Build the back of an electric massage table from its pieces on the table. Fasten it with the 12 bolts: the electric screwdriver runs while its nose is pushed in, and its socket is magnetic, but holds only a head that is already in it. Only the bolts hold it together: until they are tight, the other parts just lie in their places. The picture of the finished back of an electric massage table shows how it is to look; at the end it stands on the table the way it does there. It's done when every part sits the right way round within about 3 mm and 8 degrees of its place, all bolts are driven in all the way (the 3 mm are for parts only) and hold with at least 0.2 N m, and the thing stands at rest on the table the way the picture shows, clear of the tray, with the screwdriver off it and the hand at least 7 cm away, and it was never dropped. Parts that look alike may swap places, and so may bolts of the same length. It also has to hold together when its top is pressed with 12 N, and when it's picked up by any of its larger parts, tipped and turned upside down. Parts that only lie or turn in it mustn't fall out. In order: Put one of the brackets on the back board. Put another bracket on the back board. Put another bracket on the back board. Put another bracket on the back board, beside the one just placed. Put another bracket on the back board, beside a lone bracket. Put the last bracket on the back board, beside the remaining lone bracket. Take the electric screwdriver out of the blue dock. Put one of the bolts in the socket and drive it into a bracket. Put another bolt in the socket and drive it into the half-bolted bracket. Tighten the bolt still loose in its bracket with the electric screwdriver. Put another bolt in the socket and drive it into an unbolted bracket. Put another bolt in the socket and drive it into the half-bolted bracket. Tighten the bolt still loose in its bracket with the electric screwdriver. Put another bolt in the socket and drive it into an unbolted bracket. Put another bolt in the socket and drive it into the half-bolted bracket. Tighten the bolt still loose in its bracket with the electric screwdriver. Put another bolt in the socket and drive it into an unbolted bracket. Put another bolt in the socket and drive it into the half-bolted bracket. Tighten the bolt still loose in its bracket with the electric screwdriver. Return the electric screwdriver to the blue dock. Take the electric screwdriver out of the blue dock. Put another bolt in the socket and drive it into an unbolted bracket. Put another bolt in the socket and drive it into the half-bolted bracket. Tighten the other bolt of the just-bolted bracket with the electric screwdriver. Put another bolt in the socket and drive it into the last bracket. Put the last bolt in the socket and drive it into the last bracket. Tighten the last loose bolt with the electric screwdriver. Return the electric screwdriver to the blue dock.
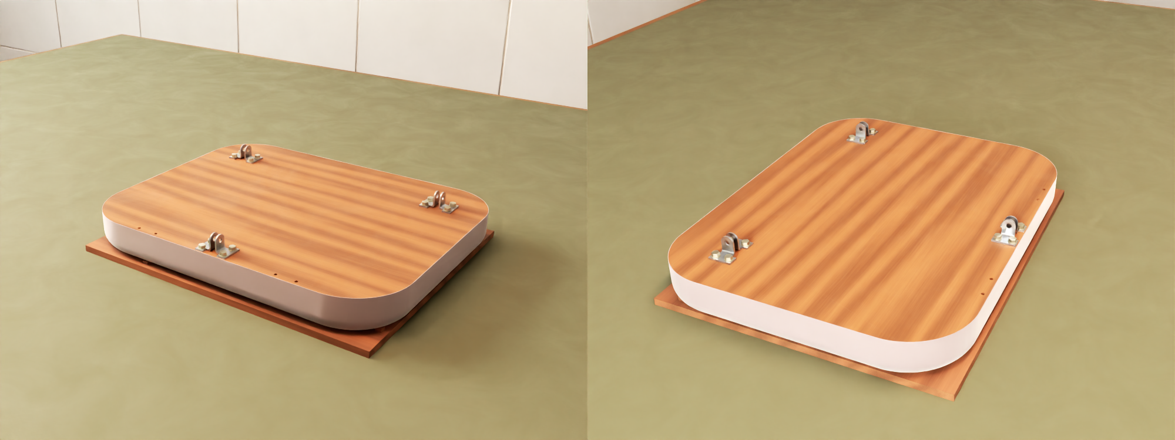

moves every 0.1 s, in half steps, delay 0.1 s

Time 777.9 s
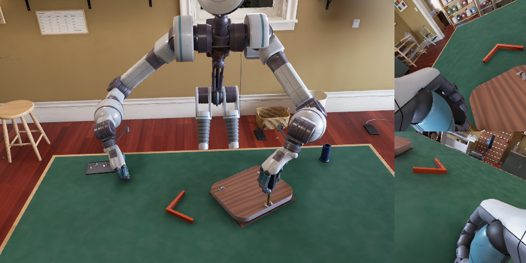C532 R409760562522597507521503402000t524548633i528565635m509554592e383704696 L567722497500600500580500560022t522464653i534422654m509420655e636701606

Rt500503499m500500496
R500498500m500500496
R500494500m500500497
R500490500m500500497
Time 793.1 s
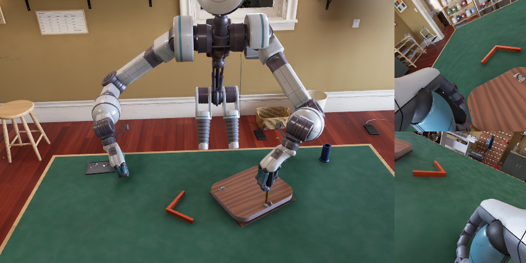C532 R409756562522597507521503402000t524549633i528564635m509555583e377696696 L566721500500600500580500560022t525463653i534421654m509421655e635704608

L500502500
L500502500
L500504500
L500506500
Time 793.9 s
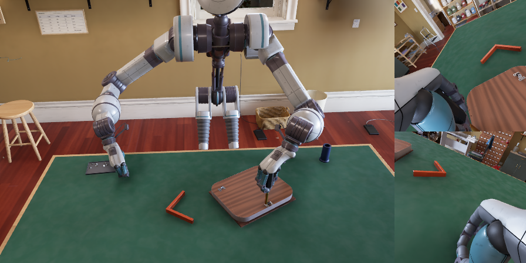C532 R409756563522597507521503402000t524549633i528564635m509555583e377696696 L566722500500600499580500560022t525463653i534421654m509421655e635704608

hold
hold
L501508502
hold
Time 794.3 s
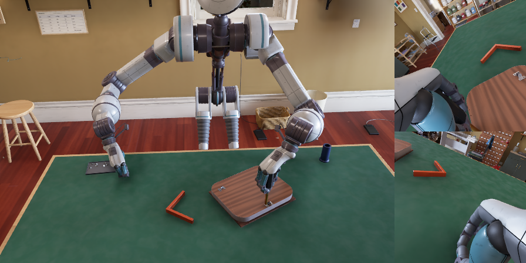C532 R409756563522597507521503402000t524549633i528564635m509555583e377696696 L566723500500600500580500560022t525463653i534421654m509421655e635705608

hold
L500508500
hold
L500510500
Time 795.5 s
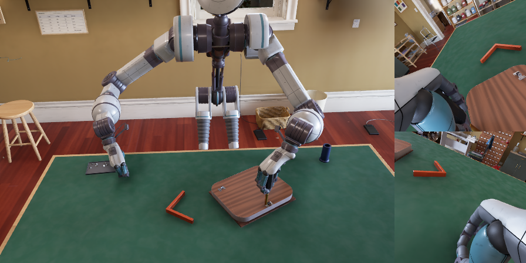C532 R409756563522597507521503402000t524549633i528564635m509555583e377696696 L566724500500600500580500560022t525463653i534421654m509421655e635705608

hold
L500510500
L500510500
hold
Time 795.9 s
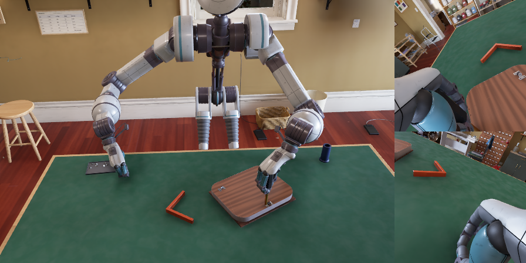C532 R409756563522597507521503402000t524549633i528564635m509555583e377696696 L566724500500600499579500561021t530463653i534420654m508423654e635705608

hold
L500510500
hold
L500506500
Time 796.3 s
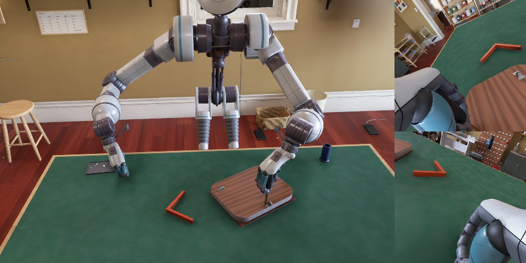C532 R409756563522597507521503402000t524549633i528564635m509555583e377696696 L566724500500600500580500560022t527463653i534421654m508421654e635705608

L500502500
L500494500
L500486500
L500478500
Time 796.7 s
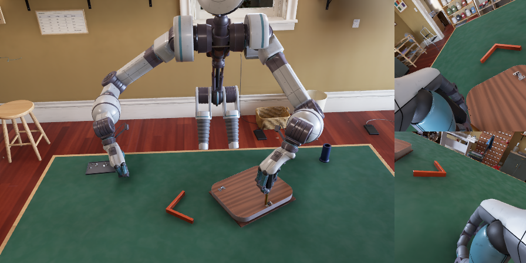C532 R409756563522597507521503402000t524549633i528564635m509555583e376696696 L566723500500600500580500560022t526463653i534421654m508421654e635704608

L500466500
L501462502
L501474502
L500484500
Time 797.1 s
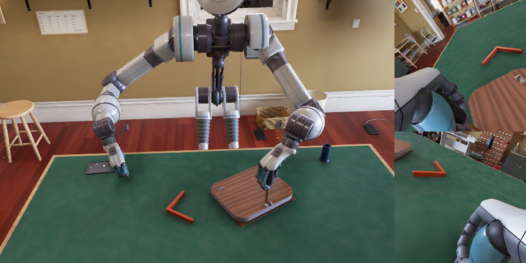C532 R409756563522597507521503402000t524549633i528564635m509555583e376696696 L566717500500600500580500560022t525463653i534421654m508421655e635702606

L500488500
hold
hold
hold
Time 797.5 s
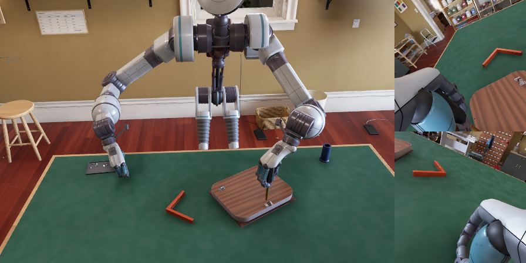C532 R409756562522597507521503402000t524549633i528564635m509555583e376696696 L566716500500600500580500560022t525463653i534421654m508421655e636702606

hold
hold
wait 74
Rt501503499
hold
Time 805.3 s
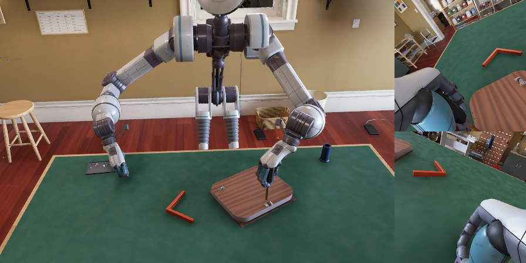C532 R409756562522597507521503402000t524549633i528564635m509555583e377696696 L566716500500600500580500560022t525463653i534421654m508421655e636702606

hold
hold
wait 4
R502496499499498502500
R506492500497498505500
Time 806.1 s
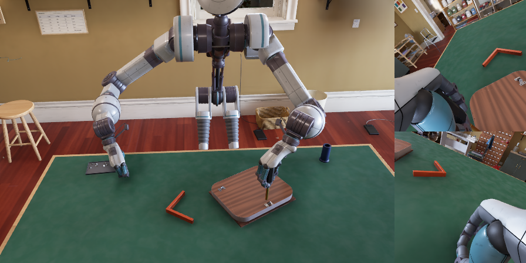C532 R409756562522597507521503402000t524549633i528564635m509555583e377696696 L566716500500600500580500560022t525463653i534421654m508421655e636702606

R516484500495494512500 L500490500
R529474498491490519500 L498480501500502500500
R541464499488486526500 L494460502
R552462502485486529500 L490440503500502500500
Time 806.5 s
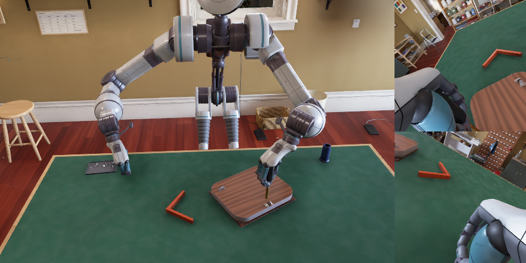C532 R414752562509600503527500404000t524549633i528564635m509555583e375694696 L566712500500600500580500559022t525463653i534421654m508421655e635701605

R561462504484484531500 L483418507500502500500
R564462507482484532500 L472404510500504500500
R567462509480484532500 L460400513
R567464511480484532500 L447402519500504500500
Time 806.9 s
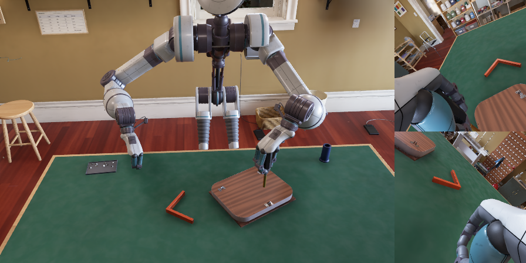C532 R424745562489599492537496407000t524549633i528564635m509555583e375694695 L562697501500600500581500558022t525463653i534421654m508421655e634696600

R567466511479486531500 L436410524
R564468507477486529500i501497498 L428418524500504500500
R563468501475486530500 L420428526500504500500
R561468494475486530500 L413436530500504500500
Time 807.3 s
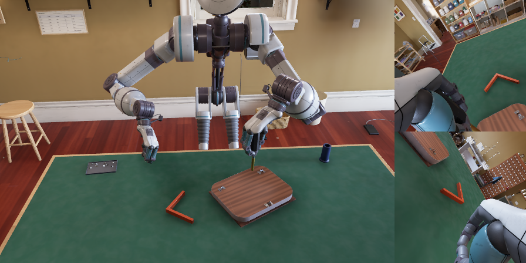C532 R436737563469592475547491412000t524549633i528564635m509555583e379699695 L548680506500600499583500556022t525463653i534421654m508421655e629689592

R556470487474486528500 L407444532500504500500
R552470479474486528500 L403454533
R548472470472488526500 L397462534502504499500
R546472463472488526500 L396468535500504500500
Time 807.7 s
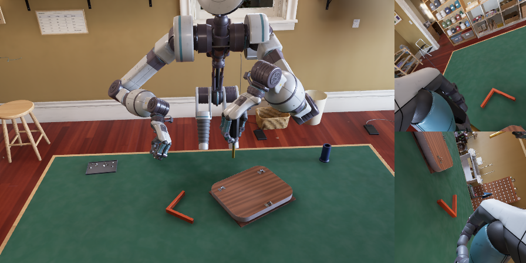C532 R447730559455578456558487419000t525549633i528564635m509555583e385708692 L529669512500600500584500554022t525463653i534421654m508421655e618685585

R542472457470488525500 L396478535500504500500
R539472452470488525500 L396486537501504502500
R540476450469488523500 L394494537501504502500
R540476448467488524500 L394500537
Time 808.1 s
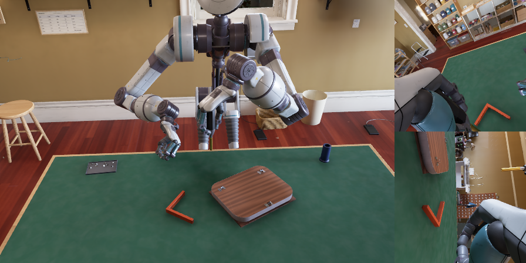C532 R455724549447558438566482427000t525549633i528564635m509555583e393717687 L508666520500600500586499552022t525463653i534421654m508421655e604682580

R538478450467488522500 L396508537500504500500
R539482454466490520500 L398518536
R538486458467490517500 L401530533498504501500
R534492466473492514500t500503499 L409544531499504502500
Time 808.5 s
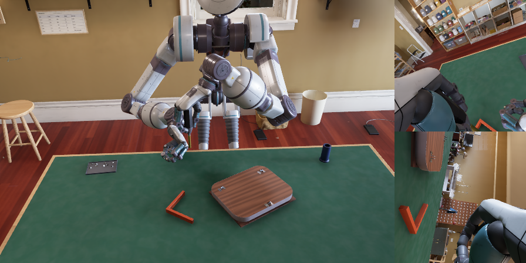C532 R464718537445531422575477438000t525549633i528564635m509555583e406727683 L484669528501600500587499550022t525463653i534421654m508421655e587683578

R527496476478494512500 L423552527501504502500
R519500485486494508500 L440558523
R511500493491496505500 L459554515498502501500
L476542511
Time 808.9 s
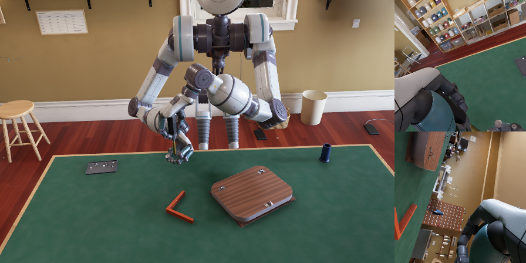C532 R468717533446519418578475443000t524549633i528564635m509555583e411731684 L471680532501600501588499548022t525463653i534421654m508421655e581687580

L489526505499502502500
R500500500
hold
hold
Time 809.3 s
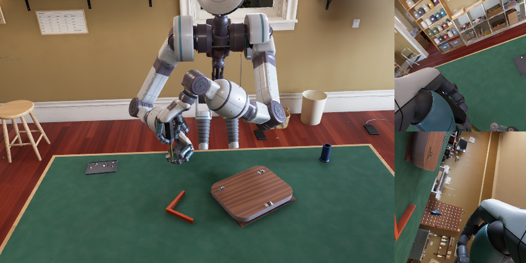C532 R469717533446518418578474443000t524549633i528564635m509555583e412732684 L469684533500600500588500547022t525463653i534421654m508421655e580691582

hold
Re543524521
L500498500
hold
hold
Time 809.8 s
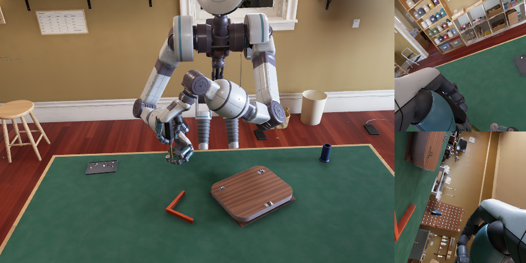C532 R469717533446518418578474443000t524549633i528564635m509555583e418735687 L469685533500600500588500547022t525463653i534421654m509421655e580691582

hold
hold
hold
hold
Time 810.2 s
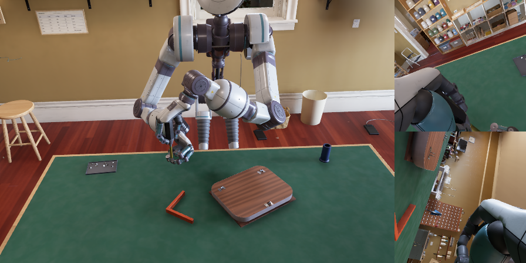C532 R469717533446518418578474443000t524549633i528564635m509555583e418735687 L469685533500600500588500547022t525463653i534421654m509421655e580691582

Ri500497499
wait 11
Rt501504498
hold
hold
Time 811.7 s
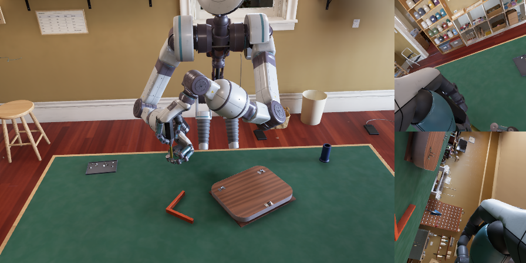C532 R469717533446518418578474443000t524549633i528564635m509555583e418735687 L469685533500600500588500547022t525463653i534421654m509421655e580691582

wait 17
L500498500500502500500
L501500502500508500500
L501504502500514500500
L502508501500522500500
L503510503502530499500
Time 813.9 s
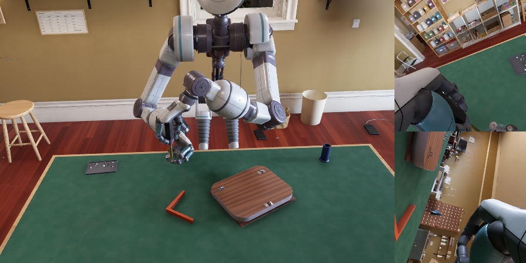C532 R469717533446518418578474443000t524549633i528564635m509555583e418735687 L469685533500600500591500541022t525463653i534421654m508421655e580691582

L503510503500532500500
L501510502500528500500
L500506500500518500500
L500504500
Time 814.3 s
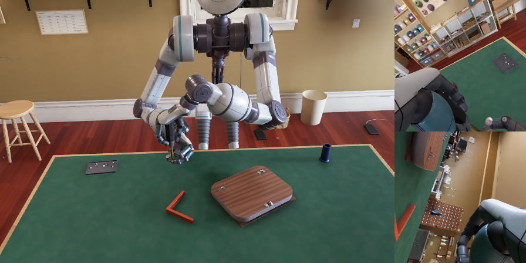C532 R469717533446518418578474443000t524549633i528564635m509555583e418735687 L469688534500600500598500520022t525463653i534421654m509421655e580690582

L500502500
L501502502
hold
L500500500
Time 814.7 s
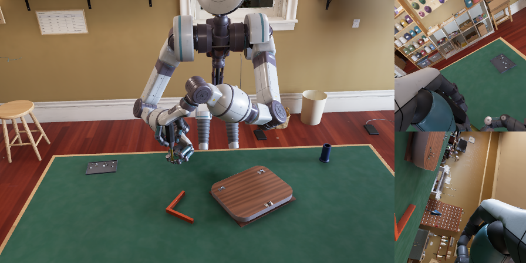C532 R469717533446518418578474443000t524549633i528564635m509555583e418735687 L470689534500600500598500520022t525463653i534421654m509421655e581691582

L500500500500494500500
L500500500500488500500
L501500502500486500500
L501500504500490500500
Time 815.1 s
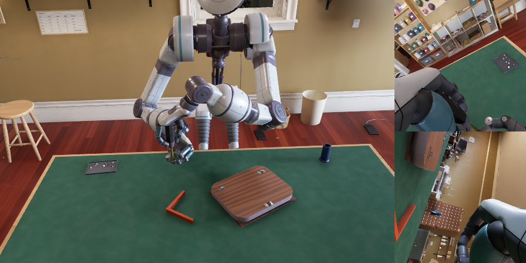C532 R469717533446518418578474443000t524549633i528564635m509555583e418735687 L469689534500600500597500526022t525463653i534421654m509421655e581691582

L501500502500500500500
L498500501500510500500
L498500499500518500500
L498500499500522500500
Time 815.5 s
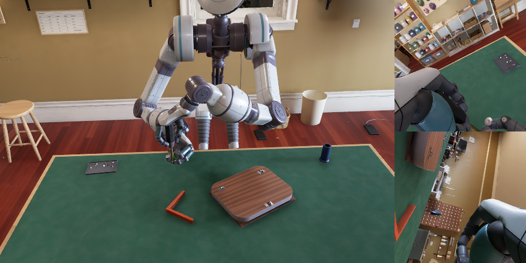C532 R469717533446518418578474443000t524549633i528564635m509555583e418735687 L469689534500600500598500521022t525463653i534421654m509420655e581691582

L499498498500522500500
L502496499500516500500
L502498499500504500500
L502498501500492500500
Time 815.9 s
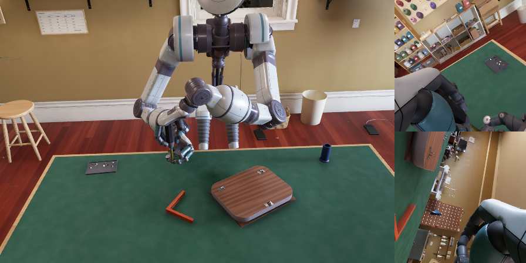C532 R469717533446518418578474443000t524549633i528564635m509555583e418735687 L469689533500600500599500510022t525463653i534421654m509420655e580690581

L501498502500486500500
L501498502500486500500
L500496500
hold
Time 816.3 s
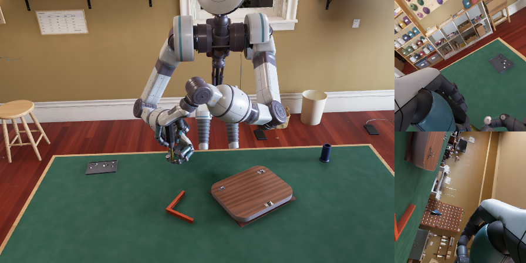C532 R469717533446518418578474443000t524549633i528564635m509555583e418735687 L470689534500600500598500519022t525463653i534421654m509420655e581691582

L500492500
L500490500
L498484501
L498482501
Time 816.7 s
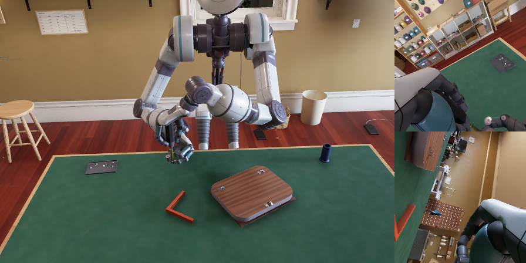C532 R469717533446518418578474443000t524550633i528563635m509555583e418735687 L469688533500600500598500519022t525463653i534421654m509420655e580690581

Rt500503498i500499499m500500501 L498480499
L499482498
Rt500504498i500498499 L499486498
Rt501505498i501497499m500500498 L500490500
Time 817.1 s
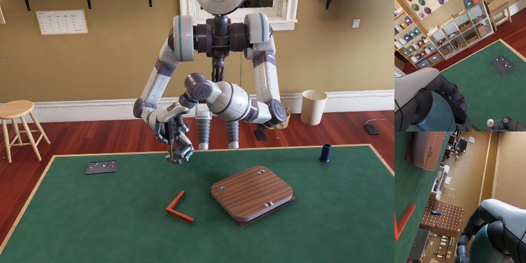C532 R469717533446518418578474443000t524550633i528564635m509555584e418735687 L469685533500600500598500519022t525463653i534421654m509420655e580688581

Rm500501497 L500494500500498500500
Rt500504498
Rt500503498i500498499m500500499
Rm500499502
Rm500499503 Le491506505
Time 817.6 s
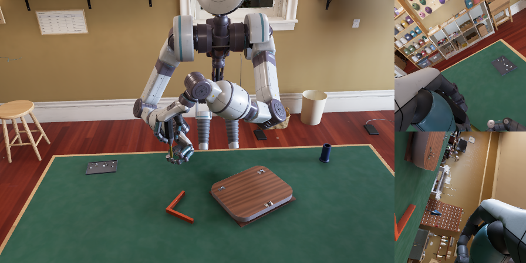C532 R469717533446518418578474443000t524550633i528564635m509555581e418735687 L469684533500600500598500520022t525463653i534421654m509420655e579688580

hold
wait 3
Rm500500499
hold
hold
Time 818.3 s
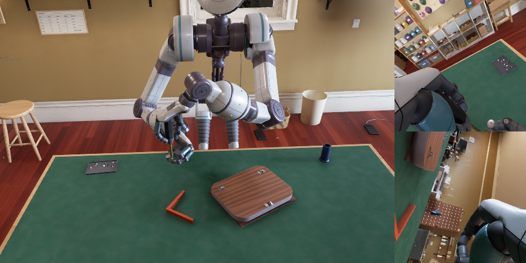C532 R469717533446518418578474443000t524550633i528563635m509555583e418735687 L469684533500600500598500520022t525463653i534421654m509420655e578689581

hold
hold
hold
hold
hold
hold
hold
hold
hold
hold
hold
hold
hold
hold
hold
hold
hold
hold
hold
hold
hold
Lt501474491
hold
hold
hold
hold
hold
hold
hold
hold
hold
hold
hold
hold
hold
hold
hold
hold
hold
hold
hold
hold
hold
hold
hold
hold
hold
hold
hold
hold
hold
hold
hold
hold
hold
hold
hold
hold
hold
hold
hold
hold
hold
hold
hold
hold
hold
hold
hold
hold
hold
hold
hold
hold
hold
hold
hold
hold
hold
hold
hold
hold
hold
hold
hold
Lm500514494
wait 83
Lm499514494
hold
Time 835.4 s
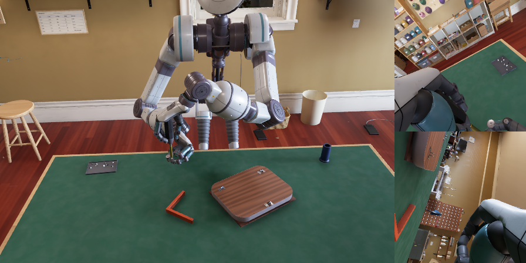C532 R469717533446518418578474443000t524550633i528563635m509555583e418735687 L469684533500600500598500520022t525463653i534421654m509421655e578689581

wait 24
Lm500513494
hold
hold
hold
hold
hold
hold
hold
hold
hold
hold
hold
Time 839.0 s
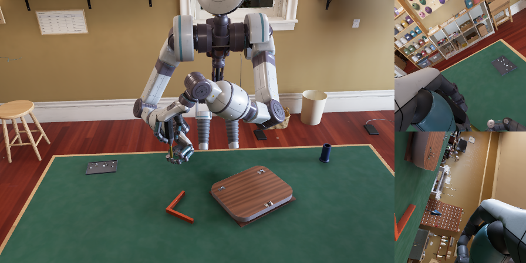C532 R469717533446518418578474443000t524550633i528563635m509555583e418735687 L469684533500600500598500520022t525463653i534421654m508421654e578689581

hold
hold
hold
hold
hold
Lm500513495
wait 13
Lt500474491
hold
hold
hold
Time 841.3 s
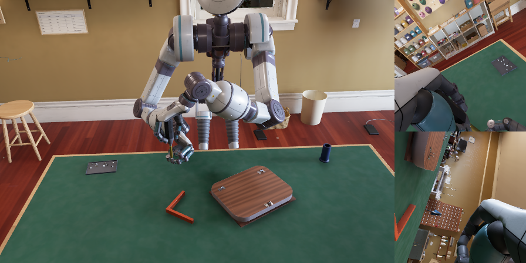C532 R469717533446518418578474443000t524550633i528563635m509555583e418735687 L469684533500600500598500520022t525463653i534421654m508420655e578689581

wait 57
Li497514496
hold
hold
hold
hold
hold
hold
hold
hold
hold
hold
hold
hold
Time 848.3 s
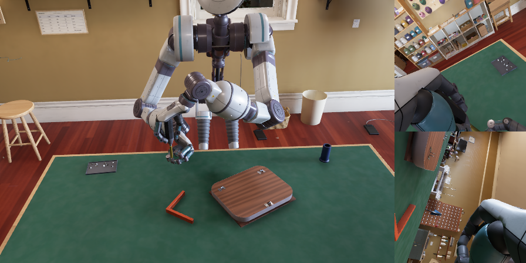C532 R469717533446518418578474443000t524550633i528563635m509555583e418735687 L469684533500600500598500520022t525463653i534421654m508421655e578689581

hold
hold
hold
hold
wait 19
